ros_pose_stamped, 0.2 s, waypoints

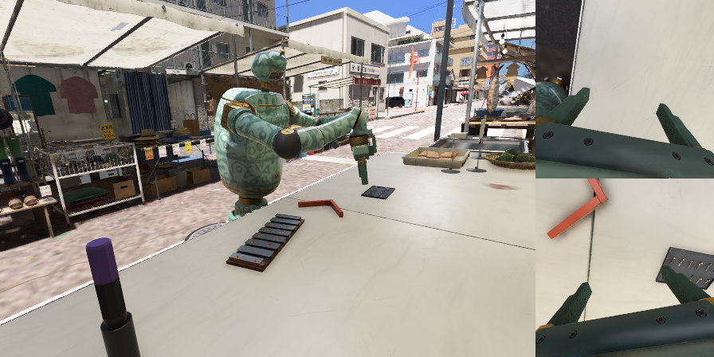R 572 -147 106, 14 0 -99, -22 98 -3, 109. L 504 412 103, 21 0 -98, 96 -18 20, 105. Base. Camera 702 -1169 374, -44 86 -25, 90 44 -5
right_pose: {position: {x: 0.5719, y: -0.1472, z: 0.1061}, orientation: {x: -0.110, y: 0.991, z: -0.009, w: 0.069}}
right_gripper: {position: 0.1092}
left_pose: {position: {x: 0.5040, y: 0.4119, z: 0.1032}, orientation: {x: 0.764, y: 0.637, z: 0.080, w: 0.066}}
left_gripper: {position: 0.1045}
base: {forward: 0.0000, left: 0.0000, turn_left: 0.000}

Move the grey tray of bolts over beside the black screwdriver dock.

right_pose: {position: {x: 0.6039, y: -0.0311, z: 0.0961}, orientation: {x: -0.345, y: 0.938, z: -0.014, w: 0.039}}
left_pose: {position: {x: 0.5044, y: 0.4120, z: 0.1042}, orientation: {x: 0.765, y: 0.636, z: 0.080, w: 0.066}}
base: {forward: 0.0000, left: 0.0001, turn_left: 0.001}
